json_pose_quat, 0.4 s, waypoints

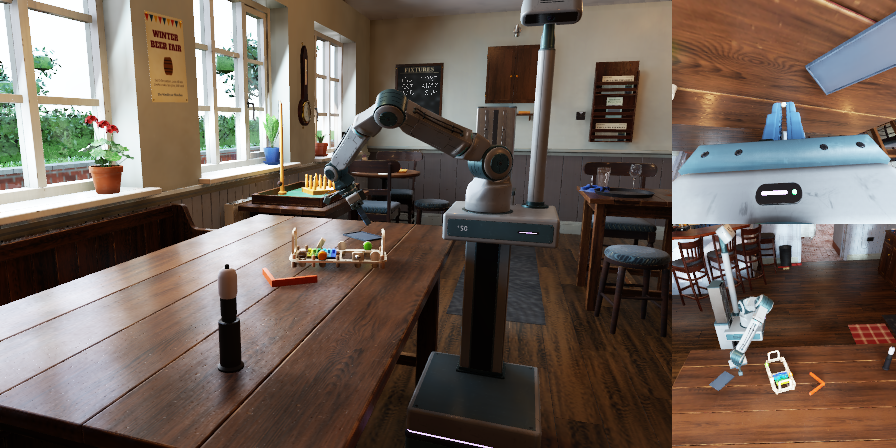R 32 -429 89, -21 47 -86, -91 -41 0, 6. Base. Camera 1813 111 444, -92 -34 -19, -35 94 0
{"arm": {"position": [0.032, -0.429, 0.089], "rotation": [0.145, -0.807, 0.526, 0.226], "gripper": 0.006}, "base": [0.000, 0.000, 0.000]}

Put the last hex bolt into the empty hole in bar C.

{"arm": {"position": [0.163, -0.425, 0.104], "rotation": [0.021, -0.824, 0.565, 0.031], "gripper": 0.003}}
